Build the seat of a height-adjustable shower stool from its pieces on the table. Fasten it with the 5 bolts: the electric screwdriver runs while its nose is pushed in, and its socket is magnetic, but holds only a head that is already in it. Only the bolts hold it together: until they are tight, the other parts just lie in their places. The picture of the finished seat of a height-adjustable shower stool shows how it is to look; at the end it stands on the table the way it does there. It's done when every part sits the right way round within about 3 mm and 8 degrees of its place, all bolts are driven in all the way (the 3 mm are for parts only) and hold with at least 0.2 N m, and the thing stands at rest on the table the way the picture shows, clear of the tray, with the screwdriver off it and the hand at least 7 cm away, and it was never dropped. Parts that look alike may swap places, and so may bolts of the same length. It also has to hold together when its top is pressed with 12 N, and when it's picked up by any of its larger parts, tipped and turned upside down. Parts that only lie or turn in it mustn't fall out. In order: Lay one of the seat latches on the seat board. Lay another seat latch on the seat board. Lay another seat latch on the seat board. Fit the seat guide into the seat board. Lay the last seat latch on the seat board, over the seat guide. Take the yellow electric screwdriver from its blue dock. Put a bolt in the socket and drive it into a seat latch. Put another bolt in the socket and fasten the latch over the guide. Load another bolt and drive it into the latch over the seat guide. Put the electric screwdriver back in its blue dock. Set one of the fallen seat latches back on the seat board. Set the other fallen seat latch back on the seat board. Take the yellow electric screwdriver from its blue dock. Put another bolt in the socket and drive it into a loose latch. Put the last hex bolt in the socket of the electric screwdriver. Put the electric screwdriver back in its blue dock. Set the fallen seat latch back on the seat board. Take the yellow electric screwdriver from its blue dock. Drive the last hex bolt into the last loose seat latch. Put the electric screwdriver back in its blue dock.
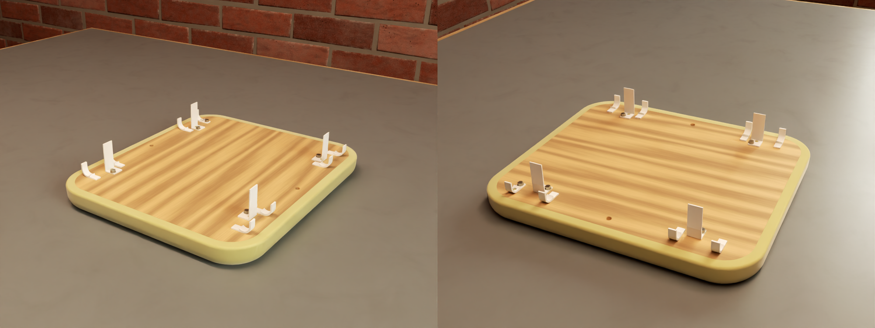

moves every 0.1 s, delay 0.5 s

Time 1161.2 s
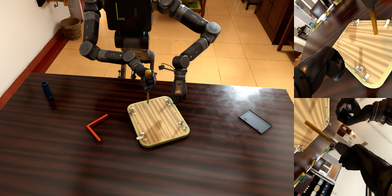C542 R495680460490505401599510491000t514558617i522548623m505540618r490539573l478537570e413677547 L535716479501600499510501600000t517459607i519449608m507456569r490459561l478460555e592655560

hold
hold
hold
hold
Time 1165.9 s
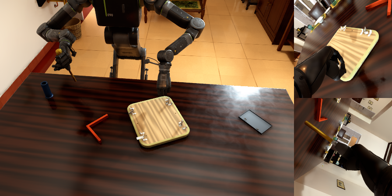C542 R377669492441520422580499440000t514558617i522548623m505540618r490539573l478537570e333670597 L518716491501600499510501600000t517459607i519449608m507456569r490459561l478460555e572655574

R455495509498504505500
R465496508499503505500
R474496506500502504500
R487498503
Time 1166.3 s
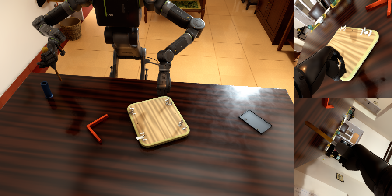C542 R357668496434514426575503434000t514558617i522548623m505540618r490539573l478537570e324663608 L518716491501600499510501600000t517459607i519449608m507456569r490459561l478460555e572655574

hold
R500499501
hold
hold
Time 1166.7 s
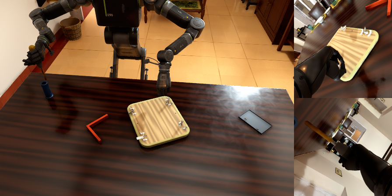C542 R338666499429507430571507430000t514558617i522548623m505540618r490539573l478537570e319655618 L518716491501600499510501600000t517459607i519449608m507456569r490459561l478460555e572655574

hold
hold
hold
hold
hold
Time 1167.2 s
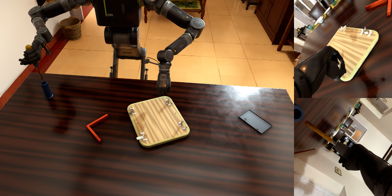C542 R334666500429505430570508429000t514558617i522548623m505540618r490539573l478537570e318653620 L518716491501600499510501600000t517459607i519449608m507456569r490459561l478460555e572655574

R501498501500500499500
hold
hold
hold
hold
hold
hold
hold
hold
hold
hold
hold
hold
hold
Rt502506497
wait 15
R501502501
R501508500501500500500
R501512500
R501512500e501504499
R501510501
R501509501
R501506501
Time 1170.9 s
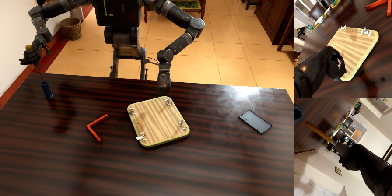C542 R334666500429505430570508429000t514558617i522548623m505540618r490539573l478537570e318653620 L518716491501600499510501600000t517459607i519449608m507456569r490459561l478460555e572655574

hold
hold
hold
hold
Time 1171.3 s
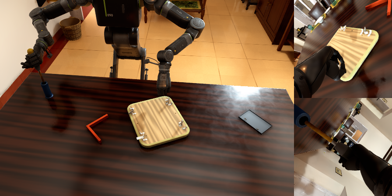C542 R335671499429506430570509429000t514558617i522548623m505540618r490539573l478537570e319656620 L518716491501600499510501600000t517459607i519449608m507456569r490459561l478460555e572656574

hold
R501501501
R501510501
R501520501
R501524501
R500525500
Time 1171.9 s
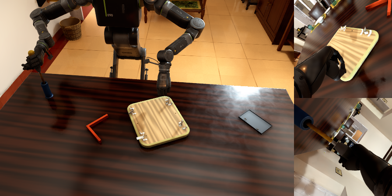C542 R335674500429506430570509429000t514558617i522548623m505540618r490539573l478537570e320657620 L518716491501600499510501600000t517459607i519449608m507456569r490459561l478460555e572655574

R501526500
R500525501
R500520501
R500513501
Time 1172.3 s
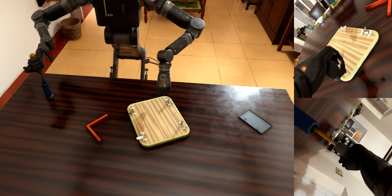C542 R335680500429506430570509429000t514558617i522548623m505540618r490539573l478537570e321659620 L518716491501600499510501600000t517459607i519449608m507456569r490459561l478460555e572655574

R500506501
hold
hold
hold
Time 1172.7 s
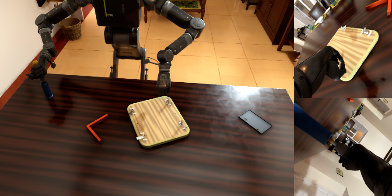C542 R335691499429506430570509429000t514558617i522548623m505540618r490539573l478537570e324667621 L518716491501600499510501600000t517459607i519449608m507456569r490459561l478460555e572655574

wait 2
R501500500
R501502500
R500504500
R500504500
R500504500
R501504500
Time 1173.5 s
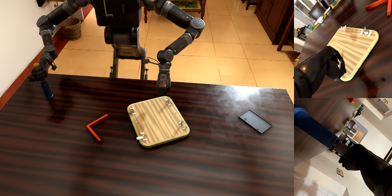C542 R335694499429506430570509429000t514558617i522548623m505540618r490539573l478537570e325669621 L518716491501600499510501600000t517459607i519449608m507456569r490459561l478460555e572655574

R500504501
R500504501
R501497500
hold
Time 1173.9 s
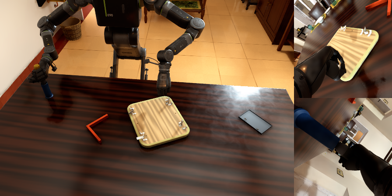C542 R335696499429506430570509429000t514558617i522548623m505540618r490539573l478537570e326671621 L518716491501600499510501600000t517459607i519449608m507456569r490459561l478460555e572655574

hold
hold
hold
hold
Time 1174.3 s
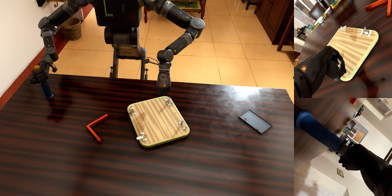C542 R335698499429506430570509429000t514558617i522548623m505540618r490539573l478537570e327672621 L518716492501600499510501600000t517459607i519449608m507456569r490459561l478460555e572655574

hold
R500499500500500500500t502504498i499495498m500502501l500503492
Rt500490505i502511504m500510505r500500498l501502491
Rt499472509i503532506m501532510r499503519l502500504
Rt500446510i502545504m500551510r497529544l500512528
Rt499432507i499544501m499555508r497560545l495543538
Ri496524497m499536501r499557525l492560524
Rt501477495i497514496r500537504l495550502
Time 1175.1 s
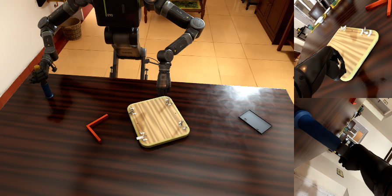C542 R335697499429505430570509430000t514558617i522548623m505541618r490539573l478537570e327672621 L518716492501600499510501600000t517459607i519449608m507456569r490459561l478460555e572655574

Ri499511497m500510498r500515498l500521495
Rm500507498r500507499l501507497
R500499501l500505497
R504499505
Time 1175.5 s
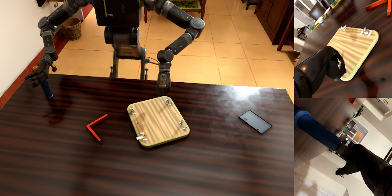C542 R335697499429505430570509429075t514502627i523593628m504592628r487582623l475566608e327672621 L518716492501600499510501600000t517459607i519449608m507456569r490459561l478460555e572655574

R513497514
R522496522
R527495526
R529494528
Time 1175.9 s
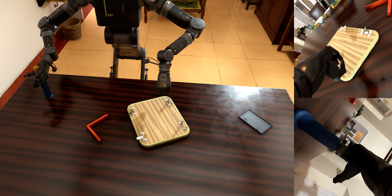C542 R335697499429506430570509429096t515489623i521604625m504605626r487606622l472600604e327672621 L518716492501600499510501600000t517459607i519449608m507456569r490459561l478460555e572655574

R530494528
R527495525
R521497520
R514497514
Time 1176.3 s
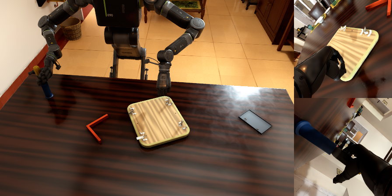C542 R341696505429506430570509429096t515488623i522605624m504606626r487607622l473602604e326671624 L518716492501600499510501600000t517459607i519449608m507456569r490459561l478460555e572655574

hold
R501499501
hold
hold
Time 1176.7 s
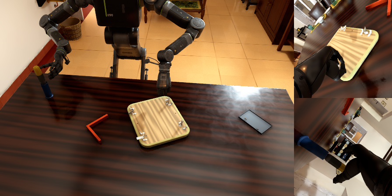C542 R353694516429506430570508429096t516488623i522605624m504606626r487607622l473602604e326672629 L518716492501600499510501600000t517459607i519449608m507456569r490459561l478460555e572655574

hold
hold
hold
hold
hold
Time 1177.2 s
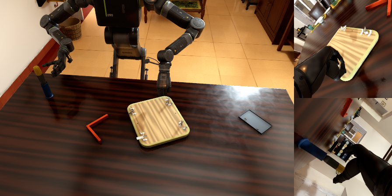C542 R356693519429506430570508429096t515488623i522605624m504606626r488607622l472603603e327672630 L518716492501600499510501600000t517459607i519449608m507456569r490459561l478460555e572655574

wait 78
Ri499501500m500495500r500499500
Ri497501499m500474496r500481501l500495503
Ri495501499m501449478r501448487l502470506
Ri495501499m502448455r502440462l506441488
Ri497503499m501469460r502460447l507445459
Rr502486461l506473453
Rm501498493l501497472
Rm500499494r500500495l500501491
